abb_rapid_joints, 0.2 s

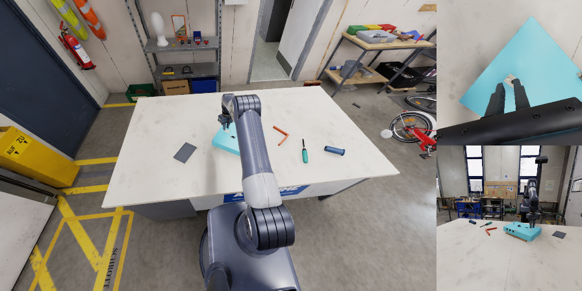R joints -1 75 40 1 64 153, 696 22 104, 0 2 -100, 46 -89 -2, 18. Torso joints 586. Base. Head -6 54. Camera 15 147 842, 58 -6 -81, -10 -99 0
MoveAbsJ [-1.5,75.5,40.4,1.4,63.9,153.4], vmax, fine, tool0;
g_MoveTo 18.0;
Set_torso [586.4];
Set_base [0.0,0.0,0.0];
Set_head [-5.9,53.9];

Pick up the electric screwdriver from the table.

MoveAbsJ [3.3,70.1,47.5,7.7,62.9,146.2], vmax, fine, tool0;
g_MoveTo 26.1;
